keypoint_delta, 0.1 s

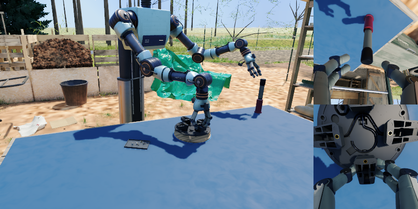R 222 453 1009, 1 100 0, 89 -1 45, 32, tips 0 -24 145, 12 26 146, -12 23 146. L 672 268 1437, 40 81 -43, 71 2 71, 63, tips 0 41 145, 12 -40 147, -12 -39 147. Base. Camera 1289, 0 32 95, 100 0 0

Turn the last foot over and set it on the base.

R500502500514499506488500493t500523491i500478493m500483495 L500499501508497502499501497t500501500m500500500 B500500500
